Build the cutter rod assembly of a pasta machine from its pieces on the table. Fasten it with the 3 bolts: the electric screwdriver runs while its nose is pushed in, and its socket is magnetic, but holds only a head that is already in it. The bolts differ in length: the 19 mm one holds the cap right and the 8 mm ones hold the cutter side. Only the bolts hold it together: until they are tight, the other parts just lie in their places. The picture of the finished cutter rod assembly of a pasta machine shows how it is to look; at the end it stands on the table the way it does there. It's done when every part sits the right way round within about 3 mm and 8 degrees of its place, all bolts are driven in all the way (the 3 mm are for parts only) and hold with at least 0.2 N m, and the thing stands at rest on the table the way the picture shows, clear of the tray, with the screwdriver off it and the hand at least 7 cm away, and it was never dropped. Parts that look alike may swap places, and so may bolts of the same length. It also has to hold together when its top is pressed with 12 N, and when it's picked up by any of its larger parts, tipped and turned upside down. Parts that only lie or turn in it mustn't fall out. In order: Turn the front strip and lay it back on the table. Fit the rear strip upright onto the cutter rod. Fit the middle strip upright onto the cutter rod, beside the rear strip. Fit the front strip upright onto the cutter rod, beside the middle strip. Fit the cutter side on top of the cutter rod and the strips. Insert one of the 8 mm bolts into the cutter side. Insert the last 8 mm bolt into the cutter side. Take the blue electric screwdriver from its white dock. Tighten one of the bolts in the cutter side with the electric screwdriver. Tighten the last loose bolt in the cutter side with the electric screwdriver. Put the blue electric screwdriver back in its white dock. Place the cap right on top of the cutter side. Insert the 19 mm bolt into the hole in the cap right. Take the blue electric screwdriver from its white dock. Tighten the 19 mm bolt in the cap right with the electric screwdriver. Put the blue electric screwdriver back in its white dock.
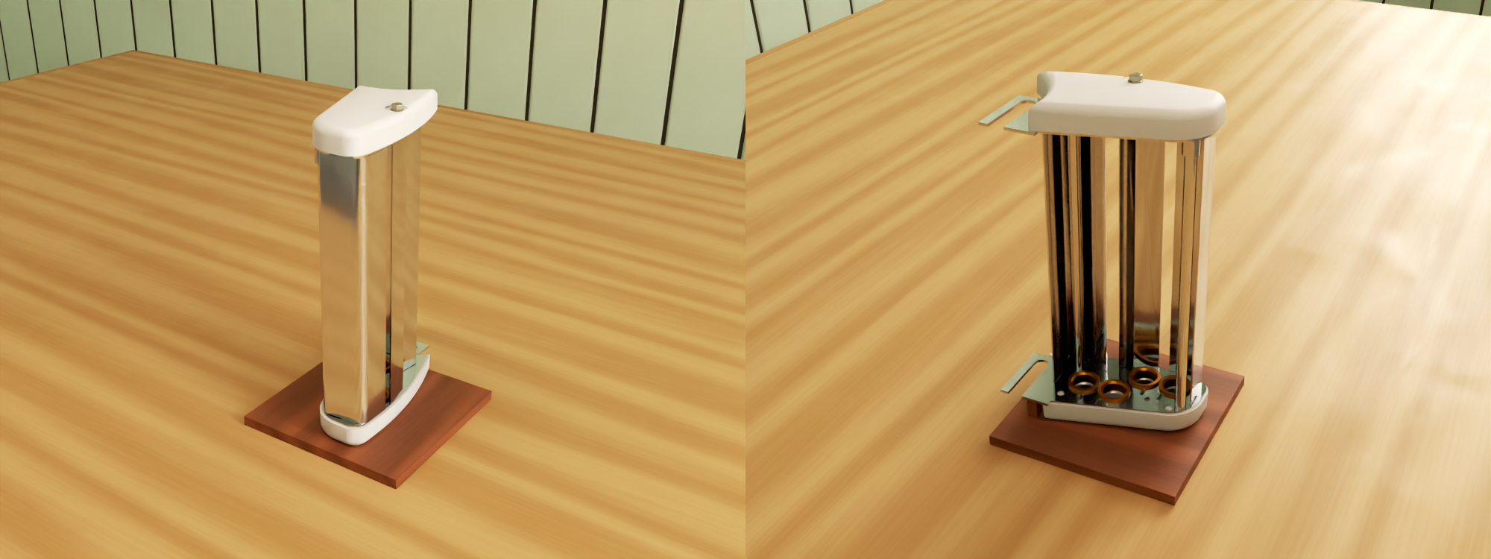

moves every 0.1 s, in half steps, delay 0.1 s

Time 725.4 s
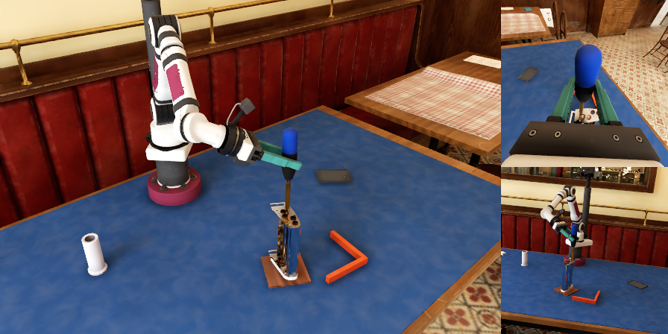C532 R527627460586545522525499403035

hold
hold
R499508503
hold
hold
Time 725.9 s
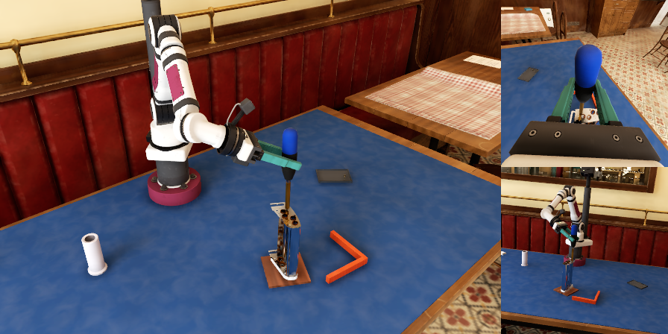C532 R527627460587545521524499403035

R500508500
hold
hold
hold
hold
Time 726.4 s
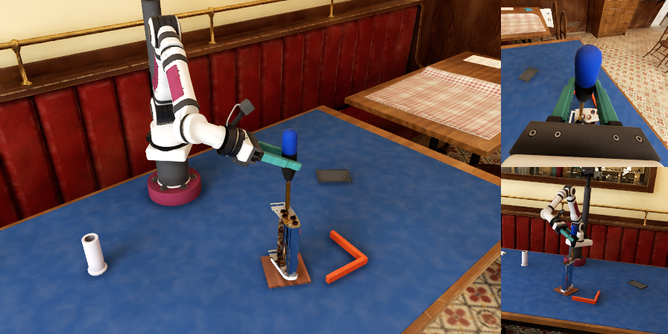C532 R527627460587545522524499403035

hold
hold
hold
R501506502
R501504502
